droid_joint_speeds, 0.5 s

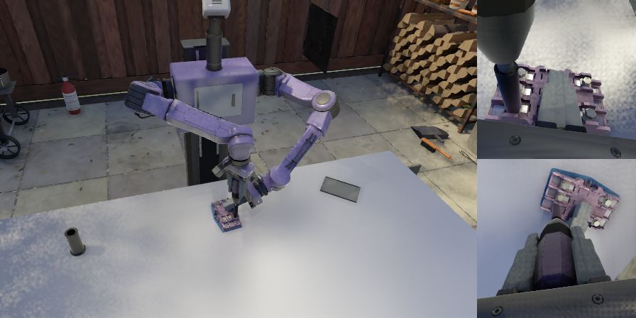R joints 118 15 63 82 -32 -93 -42, 532 -39 161, 0 -1 -100, -81 -59 1, 34. L joints 98 29 52 96 32 -27 64, 493 -60 50, 4 -91 -41, -100 -5 0, 0. Torso joints 650. Base. Camera 1320 -309 958, -74 25 -62, 29 96 4

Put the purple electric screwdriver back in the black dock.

[0.15, 0.09, 0.02, 0.00, 0.18, -0.19, 0.17, 1.00, 0.00, 0.00, 0.00, 0.00, 0.00, 0.00, 0.00, 1.00, 0.001, 0.000, 0.000, 0.000]
